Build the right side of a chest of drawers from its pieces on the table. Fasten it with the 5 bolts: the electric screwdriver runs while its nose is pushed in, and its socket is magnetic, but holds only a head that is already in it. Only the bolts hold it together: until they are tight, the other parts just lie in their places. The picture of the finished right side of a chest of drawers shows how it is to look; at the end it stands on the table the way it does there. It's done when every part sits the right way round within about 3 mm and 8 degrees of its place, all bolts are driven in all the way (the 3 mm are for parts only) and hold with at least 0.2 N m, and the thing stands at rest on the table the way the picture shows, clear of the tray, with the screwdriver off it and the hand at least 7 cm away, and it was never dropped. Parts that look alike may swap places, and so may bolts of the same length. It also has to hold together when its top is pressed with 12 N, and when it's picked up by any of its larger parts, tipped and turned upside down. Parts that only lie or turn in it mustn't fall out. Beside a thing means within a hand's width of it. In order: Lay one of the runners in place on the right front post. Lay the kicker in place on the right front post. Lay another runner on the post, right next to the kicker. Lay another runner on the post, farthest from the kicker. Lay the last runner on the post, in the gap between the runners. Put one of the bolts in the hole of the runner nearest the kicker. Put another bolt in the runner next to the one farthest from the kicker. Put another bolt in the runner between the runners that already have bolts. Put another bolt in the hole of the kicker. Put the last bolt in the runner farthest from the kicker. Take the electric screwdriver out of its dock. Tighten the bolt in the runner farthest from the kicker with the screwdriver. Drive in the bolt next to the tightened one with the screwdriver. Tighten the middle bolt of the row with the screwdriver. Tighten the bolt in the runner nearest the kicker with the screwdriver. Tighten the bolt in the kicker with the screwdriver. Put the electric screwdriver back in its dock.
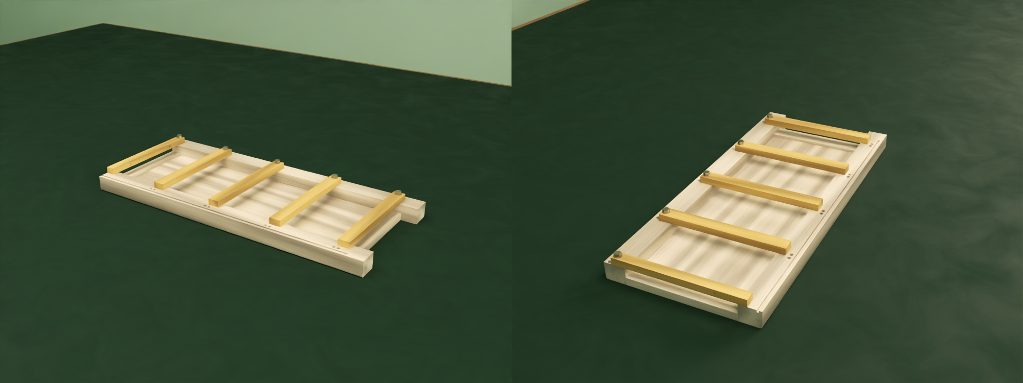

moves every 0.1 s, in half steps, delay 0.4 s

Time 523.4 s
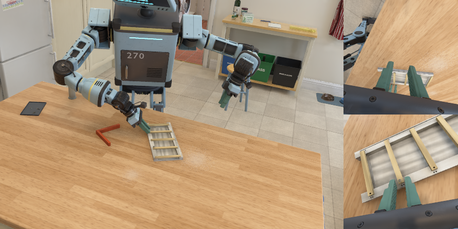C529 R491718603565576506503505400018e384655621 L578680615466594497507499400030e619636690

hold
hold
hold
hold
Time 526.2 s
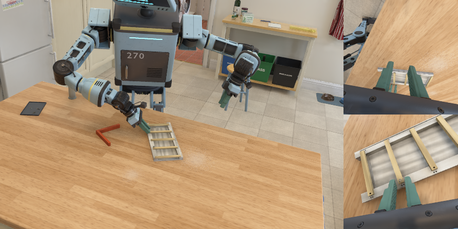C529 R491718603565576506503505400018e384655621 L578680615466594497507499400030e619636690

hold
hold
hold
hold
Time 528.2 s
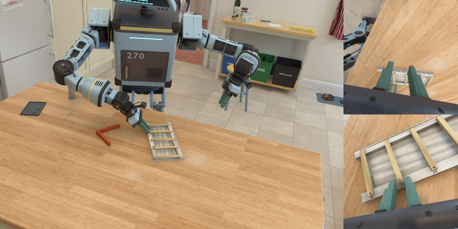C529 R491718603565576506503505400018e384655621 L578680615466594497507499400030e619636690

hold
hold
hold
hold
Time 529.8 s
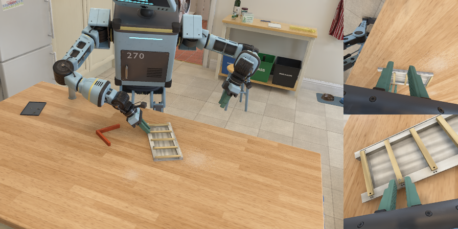C529 R491718603565576506503505400018e384655621 L578680615466594497507499400030e619636690

hold
hold
hold
hold
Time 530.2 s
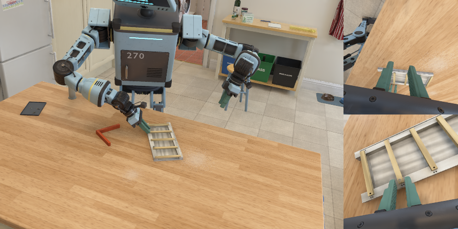C529 R491718603565576506503505400018e384655621 L578680615466594497507499400030e619636690

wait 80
R498488499499500502500
R492470499
R472454490494498504500e476462496
R448448480488494508500
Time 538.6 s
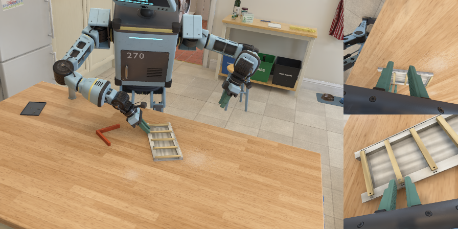C529 R491718603565576506503505400018e384655621 L578680615466594497507499400030e619636690

R425456472484492513500
R409472470482490516503
R399478468480488517500
R396482469479486519500e441458525
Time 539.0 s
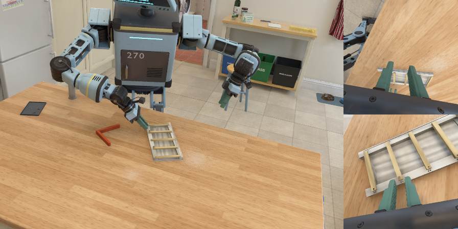C529 R486710602563578504504501400018e382651621 L578680615466594497507499400030e619636690

R395486471479486519496
R395488477481486520500
R392490482480486522500
R391490486480486522500e447468543
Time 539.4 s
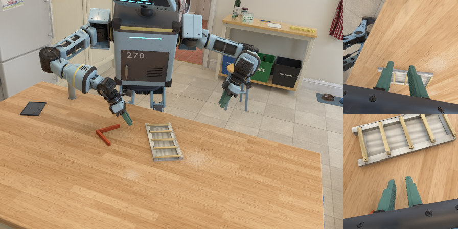C529 R463704594551586495514486402021e366639625 L578680615466594497507499400030e619636690

R389494490480486522500
R390494497481484524500
R390494503481484524500
R389496509481484524500
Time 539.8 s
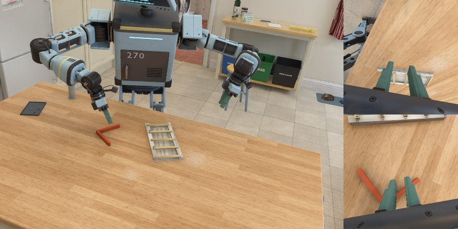C529 R442701590540591487526475407017e356634632 L578680615466594497507499400030e619636690

R393500515483484525500
R394500520485486526500e461482570
R395502527485486526500
R397504532485484526500
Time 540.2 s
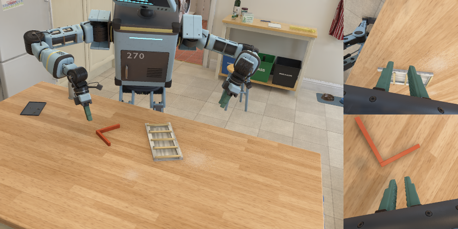C529 R418700590526594477542468415017e345629644 L578680615466594497507499400030e619636690

R400508540486484527500
R401506543486486527500
R406508547486486527500
R408510552488486528500
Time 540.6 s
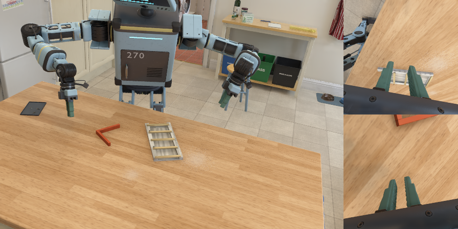C529 R394700595511594467558467425017e335625661 L578680615466594497507499400030e619636690

R410510557489486526500e494486595
R411510562489488526500
R416510564491488527500
R420510566492488525500e511478587
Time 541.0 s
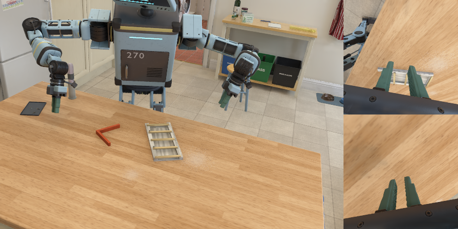C529 R373702605496591458572473436017e330623681 L578680615466594497507499400030e619636690

R423518567492488525500
R423524567492490525500
R432538562495492522500e517502557
R446548551497494518500
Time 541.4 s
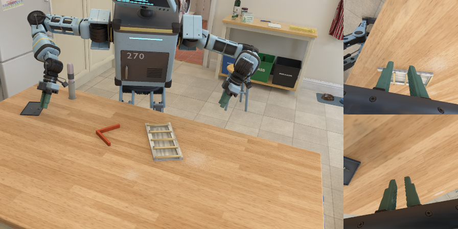C529 R354704618483585450583484446017e330619701 L578680615466594497507499400030e619636690

R464550533497496512500
R482544516498498506500
R494530504
hold
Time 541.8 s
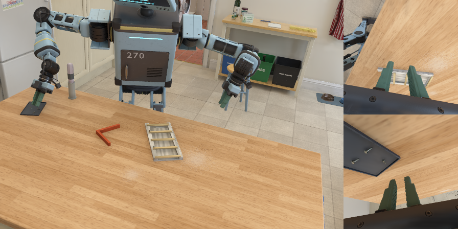C529 R337712634472578444588498453017e334618718 L578680615466594497507499400030e619637690

R500502500
hold
hold
hold
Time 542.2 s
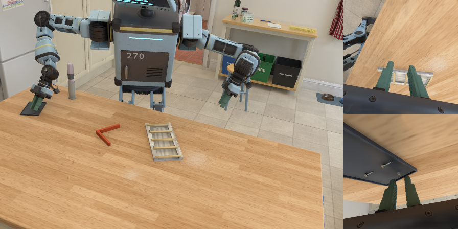C529 R334719636471577443589499454017e333621718 L578680615466594497507499400030e619636690

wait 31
R500504500
R500510500
R500512500
R500510500
R500508500e497500488
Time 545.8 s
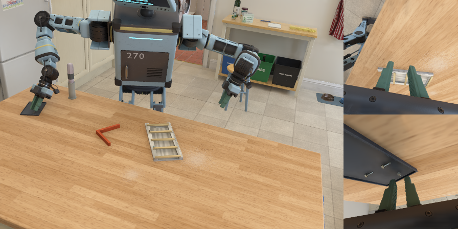C529 R334719636471577443589499454017e333621718 L578680615466594497507499400030e619636690

R500508500
R500508500e496496485
hold
R500500500
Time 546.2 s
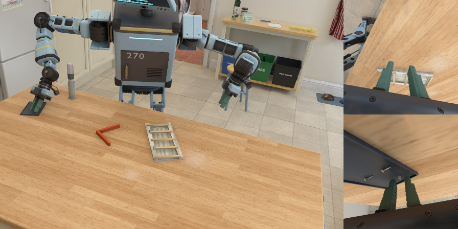C529 R334721636471577443589499454017e333623717 L578680615466594497507499400030e619636690

hold
hold
hold
hold
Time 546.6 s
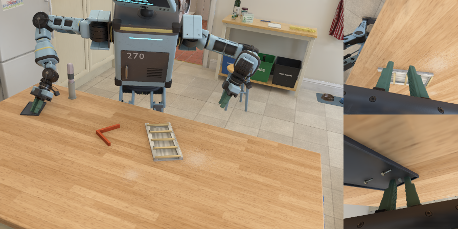C529 R334722636471577443589500454017e332622714 L578680615466594497507499400030e619637690

hold
hold
hold
hold
hold
R500500500500500500483
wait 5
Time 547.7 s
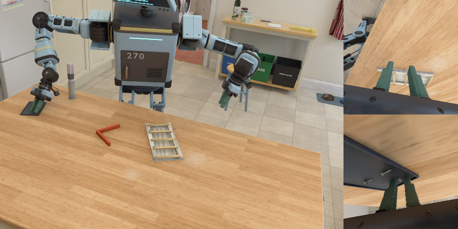C529 R334722636471577443589499454006e332622714 L578680615466594497507499400030e619637690

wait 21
R502496501
R505478498
R516462494502500496500
R543456486504504486500e501476503
R571458476506508481500
R589472470508510477500
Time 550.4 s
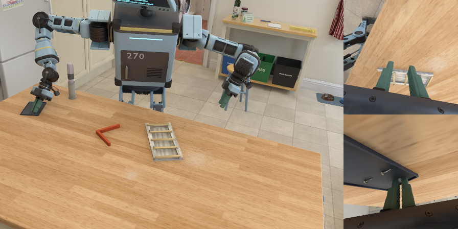C529 R335721636471577443589499454006e332622714 L578680615466594497507499400030e619637690

R601488467509510473500e488514447
R605496467510512472500
R605498467510512472500
R605498469510512472500
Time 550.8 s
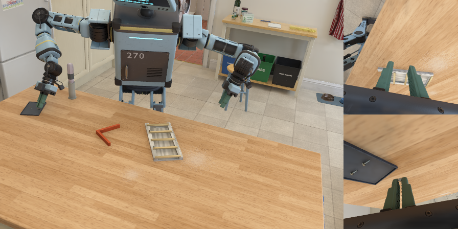C529 R346712632477581447586492450006e332617714 L578680615466594497507499400030e619636690

R605500469512512472500
R603498468513512475500
R603498468513514475500
R605498467514514473500e519516393
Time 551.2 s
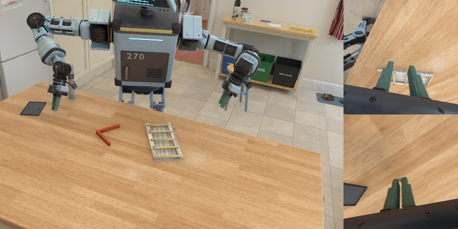C529 R369711625491589454578478441006e330621700 L578680615466594497507499400030e619637690

R606496465514514473500
R604494466515512476500
R603498468515512476500
R603496468515514476500
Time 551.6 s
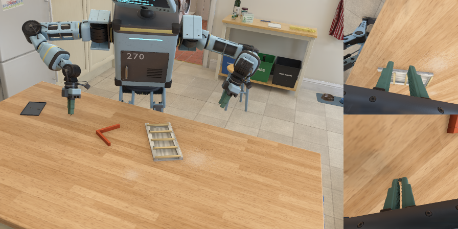C529 R392711618505593464566470431006e330626678 L578680615466594497507499400030e619637690

R605496469517514475500
R605496469517514475500e553508421
R602496470516512477500
R600494469516512478500
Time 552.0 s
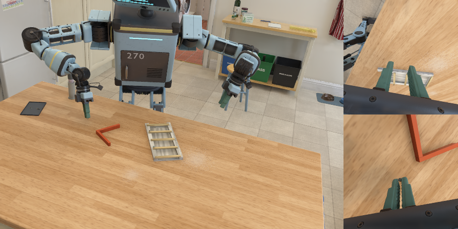C529 R418710610521594474551467420006e341630651 L578680615466594497507499400030e619637690

R602496470518514477500
R603496468520514478500
R604494466519512480500
R604492466520512478500e570518454
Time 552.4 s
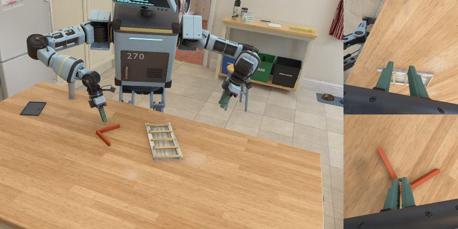C529 R438709604534593483538470413006e350632638 L578680615466594497507499400030e619637690

R603494468520512478500
R601496467519512480500
R598502468521512481500
R589510470519510482500
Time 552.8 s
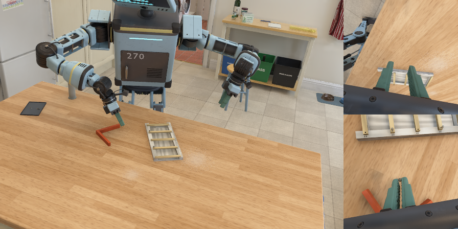C529 R462708596547588493525479405006e364636625 L578680615466594497507499400030e619637690

R574518475514508487500e565532486
R551524483510506491500
R528528490505504493500
R513526495503502497500
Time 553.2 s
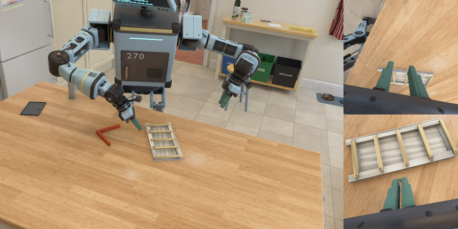C529 R484708589560580502514493401006e381643618 L578680615466594497507499400030e619637690

R504518495
R501514498500500500500
R500510500
hold
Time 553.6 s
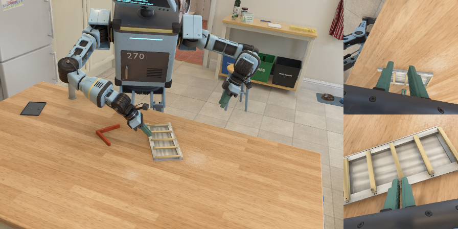C529 R494713586565576506510499400006e392650616 L578680615466594497507499400030e619637690

hold
hold
hold
hold
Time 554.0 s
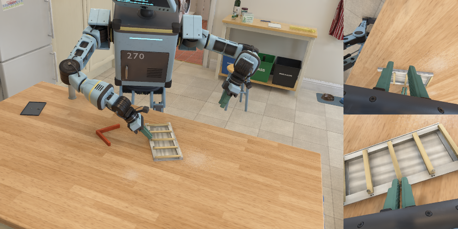C529 R494716586565576506510499400006e393652616 L578680615466594497507499400030e619637690

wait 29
R500504500
R501508503
R501508503
R500506500
R500506500
R500506500
R500504500
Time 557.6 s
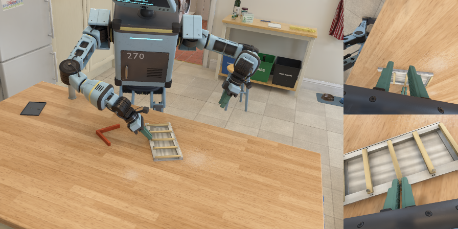C529 R494716586565576506510499400006e394652617 L578680615466594497507499400030e619637690

R500504500
hold
hold
hold
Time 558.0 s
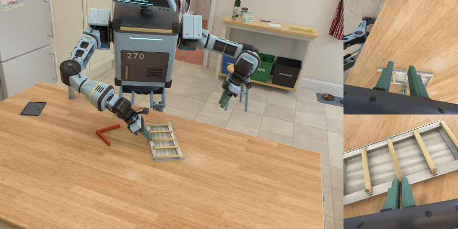C529 R494718586565576506510499400006e394653617 L578680615466594497507499400030e619637690

hold
hold
hold
hold
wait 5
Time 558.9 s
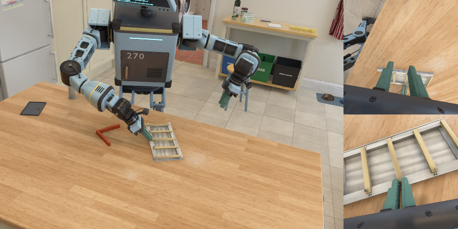C529 R494718586565576506510499400006e394653617 L578680615466594497507499400030e619637690

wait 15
R500500500500500500514
R500500500500500500512
hold
hold
hold
hold
hold
hold
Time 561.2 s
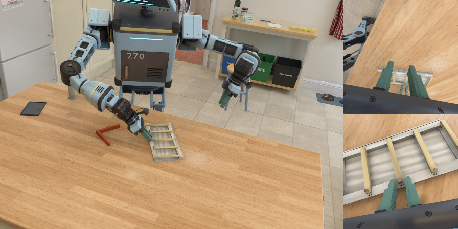C529 R494718586565576506510499400018e394653617 L578680615466594497507499400030e619637690

hold
hold
hold
hold
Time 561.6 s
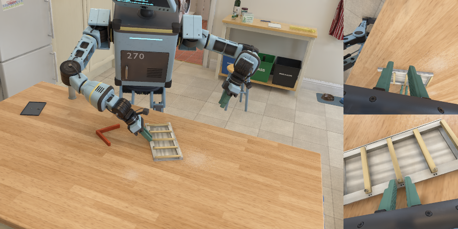C529 R494718586565576506510499400018e394653617 L578680615466594497507499400030e619637690

hold
hold
hold
hold
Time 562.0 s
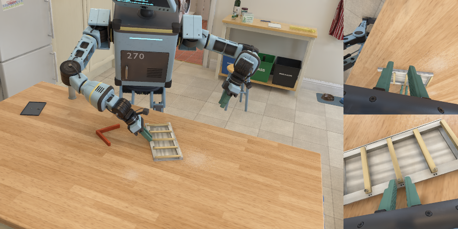C529 R494718586565576506510499400018e394653617 L578680615466594497507499400030e619637690

hold
hold
hold
hold
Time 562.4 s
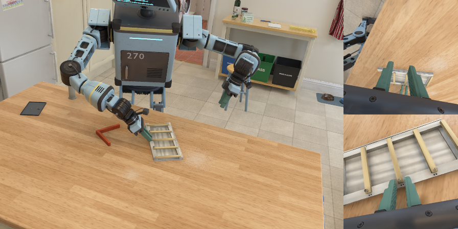C529 R494718586565576506510499400018e394653617 L578680615466594497507499400030e619637690

hold
hold
hold
hold
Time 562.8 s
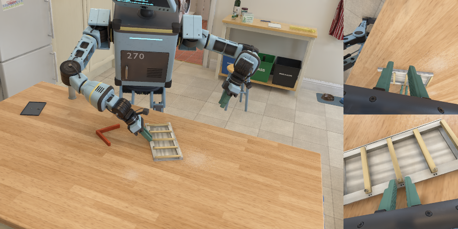C529 R494718586565576506510499400018e394653617 L578680615466594497507499400030e619637690

hold
hold
hold
hold
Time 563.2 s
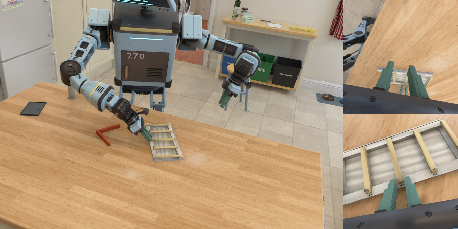C529 R494718586565576506510499400018e394653617 L578680615466594497507499400030e619637690

hold
hold
hold
hold
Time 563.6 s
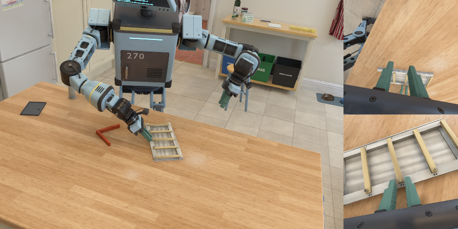C529 R494718586565576506510499400018e394653617 L578680615466594497507499400030e619637690

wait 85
R498498499
R495480502502502501500
R490462504504506500500
R475458509508512501500e464466498
R459464515514520502500
R448474519519524502500
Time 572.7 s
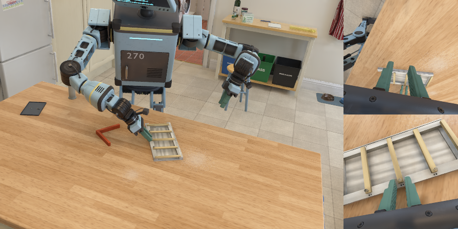C529 R494718586565576506510499400018e394653617 L578680615466594497507499400030e619637690

R442488523521528502503
R440496524521528502500
R438498524522528500500e441486525
R440500522522530500496
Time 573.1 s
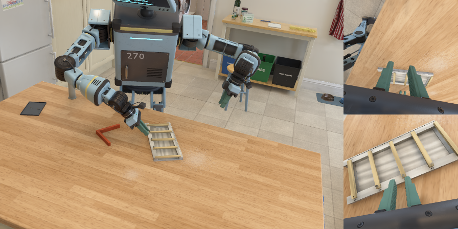C529 R489710588565576505500506400018e386647617 L578680615466594497507499400030e619637690

R440500522522530500500
R440500522522528500500
R439500522522528500500
R439498522522528500500
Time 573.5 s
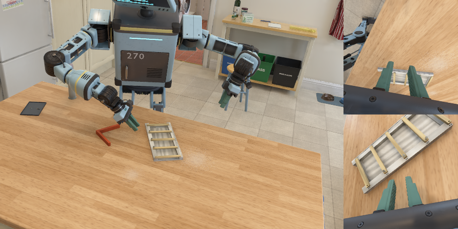C529 R475708593565576503479521405021e373644622 L578680615466594497507499400030e619637690

R440500522522528500500e456482538
R440500522522528500500
R440498522522530500500
R438502524522530500500
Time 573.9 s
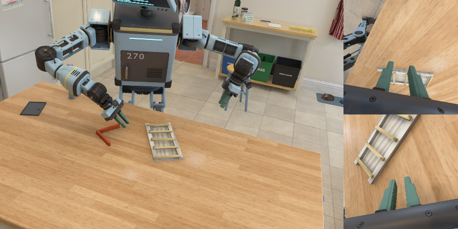C529 R462708598564576500458536417017e361642630 L578680615466594497507499400030e619637690

R440500522522528500500
R440500524522528499500
R438500524522530499500
R438502524522530500500
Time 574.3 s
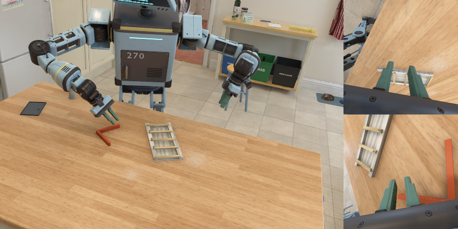C529 R448708603564577498440548436017e350638639 L578680615466594497507499400030e619636690

R438502524520528500500
R440500522520528498500
R440498522522530499500
R440500524522530499500
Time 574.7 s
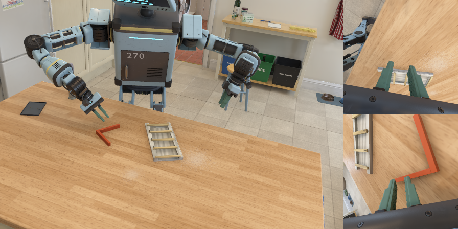C529 R435708608564577496429557459017e342636651 L578680615466594497507499400030e619636690

R439500522520528498500
R439500522520528498500
R439500522520530498500
R439500522520530498500
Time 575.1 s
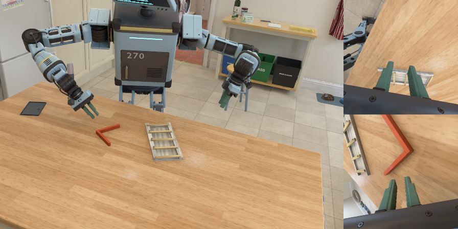C529 R421708613563577494423562486017e335632663 L578680615466594497507499400030e619636690

R440500522520530498500
R440500522520528498500
R440500522521528496500
R439502522521530496500e496486544
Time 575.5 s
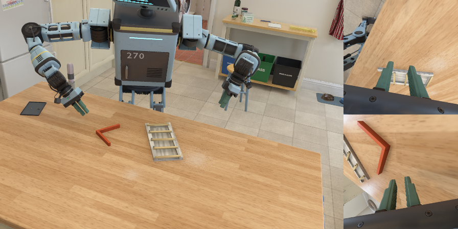C529 R407708618563577492424563514017e331627675 L578680615466594497507499400030e619636690

R439502522520530498500
R439500522520530498500
R439496522521530496500
R440500524521528496500
